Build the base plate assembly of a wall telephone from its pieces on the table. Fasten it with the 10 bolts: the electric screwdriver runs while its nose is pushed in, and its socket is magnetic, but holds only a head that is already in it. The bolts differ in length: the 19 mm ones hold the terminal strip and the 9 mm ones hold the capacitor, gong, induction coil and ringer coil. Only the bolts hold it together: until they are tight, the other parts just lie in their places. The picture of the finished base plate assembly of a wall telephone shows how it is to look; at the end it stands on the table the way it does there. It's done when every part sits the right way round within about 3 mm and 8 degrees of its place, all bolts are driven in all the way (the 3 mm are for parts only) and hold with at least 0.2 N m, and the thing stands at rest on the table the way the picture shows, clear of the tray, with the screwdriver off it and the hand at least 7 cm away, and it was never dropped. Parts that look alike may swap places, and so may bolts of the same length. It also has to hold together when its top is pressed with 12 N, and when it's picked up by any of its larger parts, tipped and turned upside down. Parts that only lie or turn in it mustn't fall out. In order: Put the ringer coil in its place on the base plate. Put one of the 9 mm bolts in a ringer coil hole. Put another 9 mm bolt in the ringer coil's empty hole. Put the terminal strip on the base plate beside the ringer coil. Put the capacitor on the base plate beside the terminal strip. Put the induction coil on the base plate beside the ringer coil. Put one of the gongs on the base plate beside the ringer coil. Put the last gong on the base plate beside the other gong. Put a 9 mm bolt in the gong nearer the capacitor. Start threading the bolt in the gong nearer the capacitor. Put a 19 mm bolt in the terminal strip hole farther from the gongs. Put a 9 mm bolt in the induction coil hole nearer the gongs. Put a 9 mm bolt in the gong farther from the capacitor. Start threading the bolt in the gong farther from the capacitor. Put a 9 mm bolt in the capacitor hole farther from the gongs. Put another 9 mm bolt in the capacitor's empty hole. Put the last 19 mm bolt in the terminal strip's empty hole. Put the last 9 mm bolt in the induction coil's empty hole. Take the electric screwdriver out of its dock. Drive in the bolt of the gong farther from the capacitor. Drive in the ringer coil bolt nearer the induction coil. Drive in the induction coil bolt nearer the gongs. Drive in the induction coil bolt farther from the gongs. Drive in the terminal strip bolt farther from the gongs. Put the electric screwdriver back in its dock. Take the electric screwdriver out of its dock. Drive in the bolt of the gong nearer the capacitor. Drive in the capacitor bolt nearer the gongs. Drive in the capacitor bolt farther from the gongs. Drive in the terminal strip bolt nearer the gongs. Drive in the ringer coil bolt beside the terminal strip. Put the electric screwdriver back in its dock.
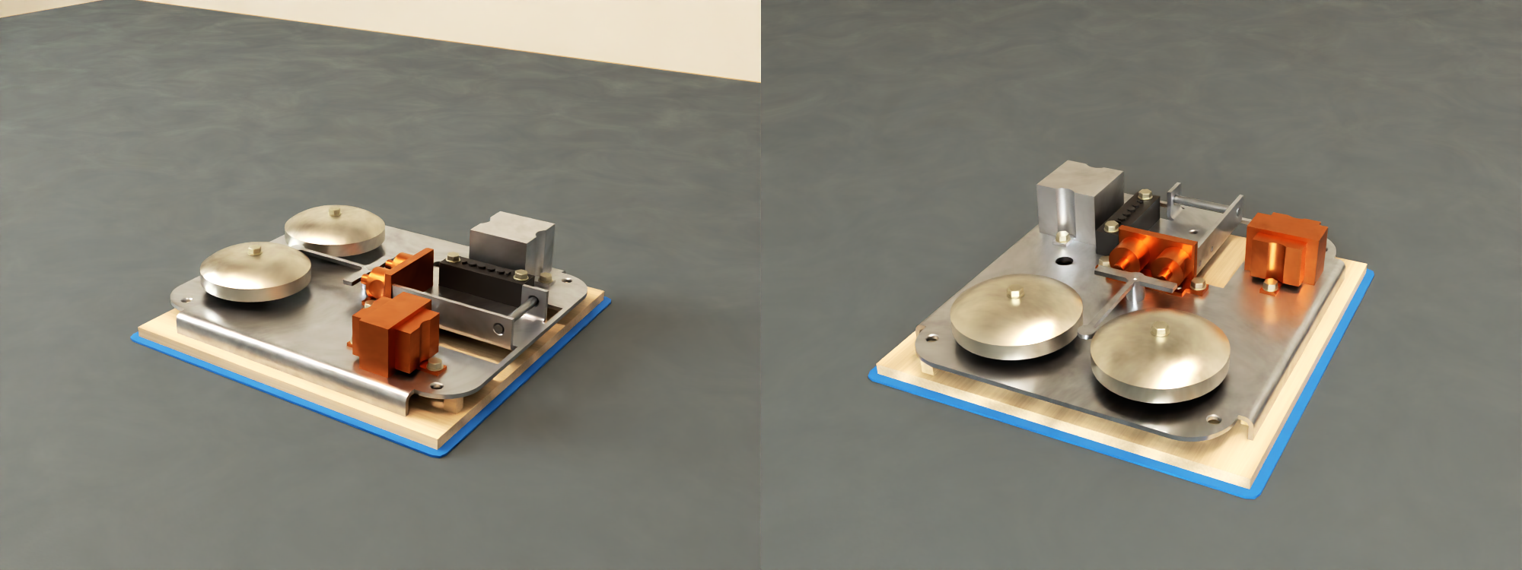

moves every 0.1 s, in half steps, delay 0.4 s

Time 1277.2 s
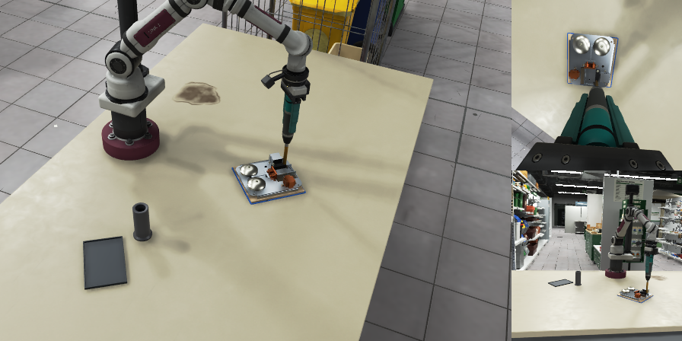C540 R540728569500600497461503592033

hold
R502500499500484500500
R499500498498456501500
R499500498498438501500
R499500498498434501500
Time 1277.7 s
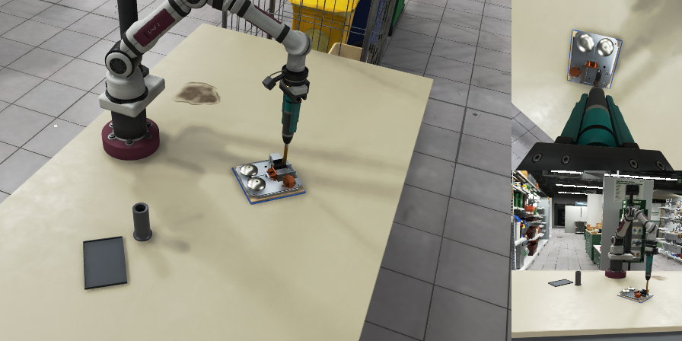C540 R540728569501600497454503589033

R500500500498432501500
R500500500498432501500
R500500500498432501500
R500500500498432501500
R500500500498432501500
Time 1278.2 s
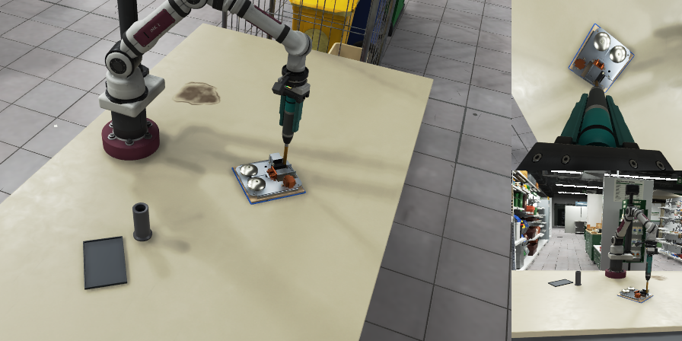C540 R540728569501600497418503558033

R500500500498432501500
R500500500498432501500
R500500500498432501500
R500500500498448501500
R500500500500476500500
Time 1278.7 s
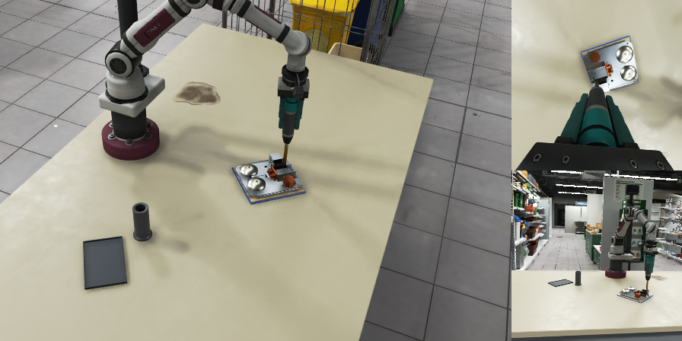C540 R540728570502600498400502502033

hold
hold
hold
R500500500500500500518
hold
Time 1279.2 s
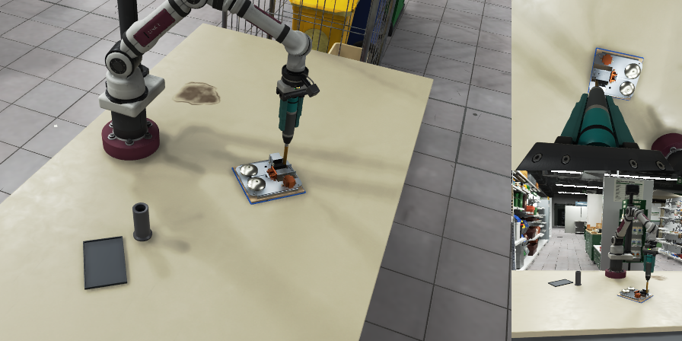C540 R540728570502600498411501454033

hold
hold
hold
hold
hold
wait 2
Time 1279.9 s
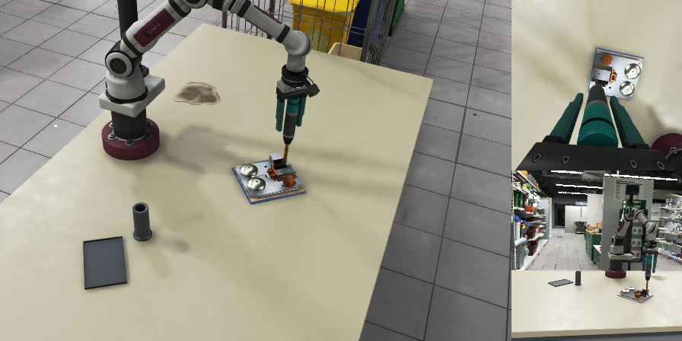C540 R539728570502600498411501454051

hold
hold
hold
hold
hold
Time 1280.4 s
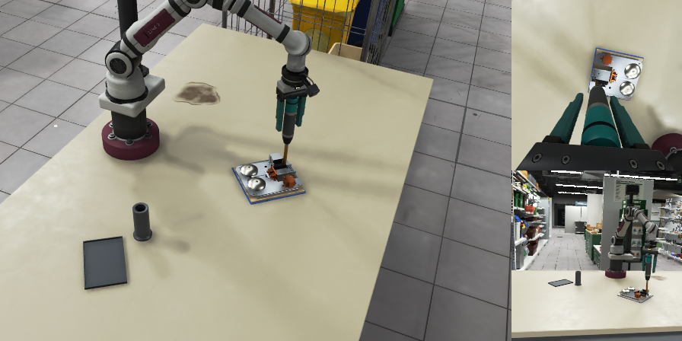C540 R539728570502600498411501454051

hold
hold
hold
hold
hold
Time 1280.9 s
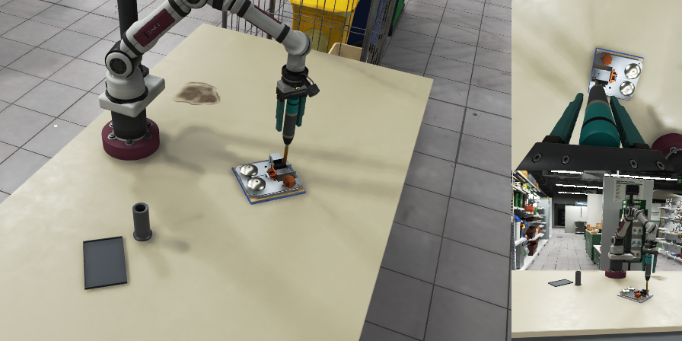C540 R539728570502600498411501454051

hold
R500500500500514500500
R500500500500538500500
R500500500502554499500
R500500500501560497500
R500500500499562498500
R500500500500560500500
R502500499502560499500
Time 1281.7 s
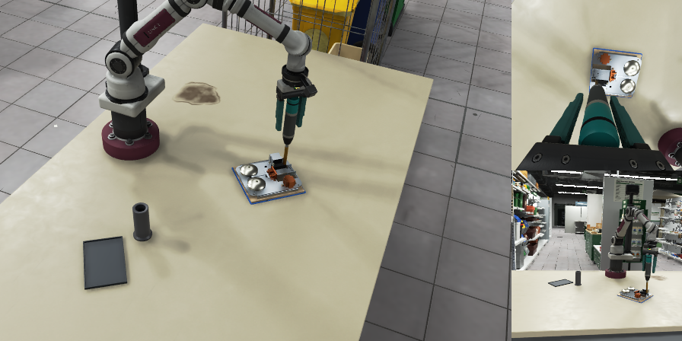C540 R540728570502600498406501467051

R502500499502560499500
R500500500502560499500
R500500500501560497500
R500500500499560498500
R500500500500560500500
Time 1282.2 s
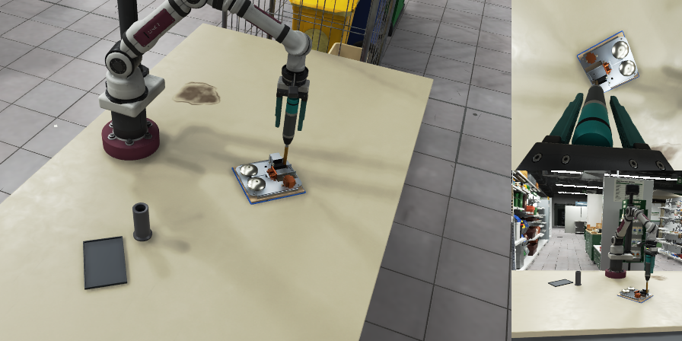C540 R540728569502600497403503524051

R500500500502560499500
R500500500502560499500
R500500500502560499500
R500500500500560500500
R500500500500560500500
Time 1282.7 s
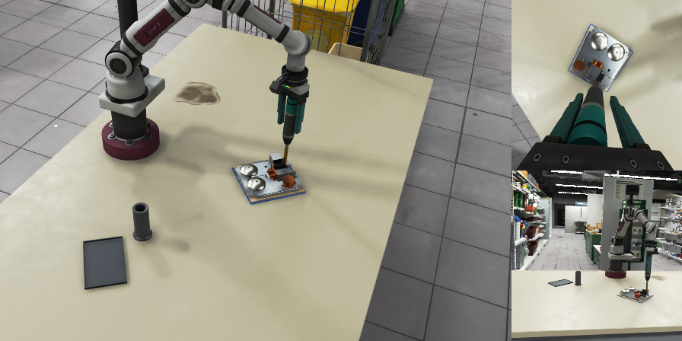C540 R540728569501600497432503573051

R501500502501560497500
R501500502501560497500
R500500500502560499500
R499500498502560499500
R500500500500560500500
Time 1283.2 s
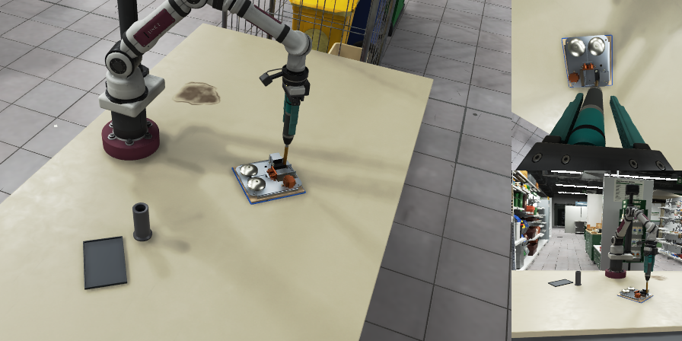C540 R540728569500600497484503599051

R500500500500560500500
R498500501501560497500
R498500501501560497500
R500500500502560499500
R502500499502560499500
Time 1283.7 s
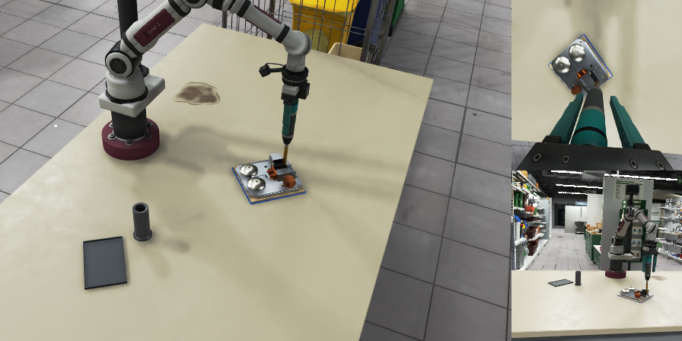C540 R540728569500600498540502591051

R500500500500546500500
R500500500500522500500
hold
hold
hold
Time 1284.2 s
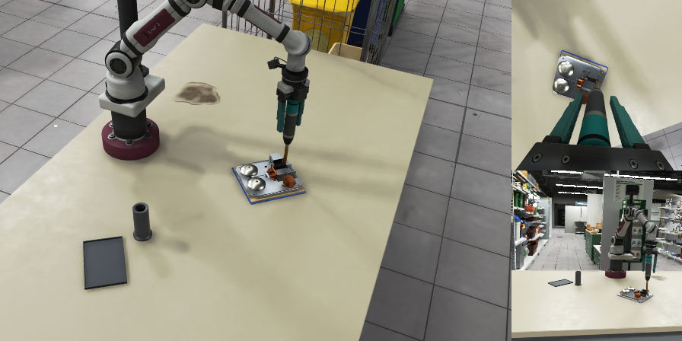C540 R540728569500600499584501554051

R498500501
hold
hold
hold
hold
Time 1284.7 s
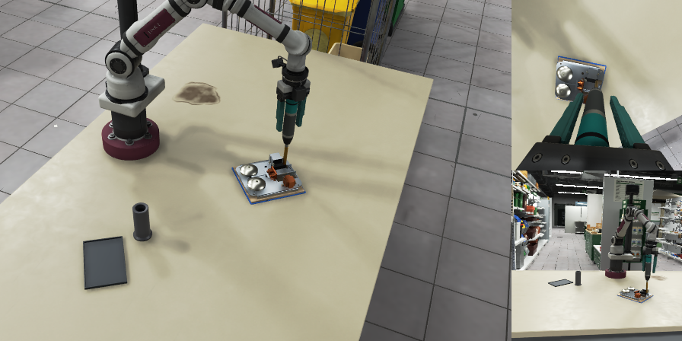C540 R539728569500600499589501546051

hold
R500500500500500500497
R500500500500500500496
R500500500500500500509
R500500500500500500497
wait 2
R500500500500500500497
hold
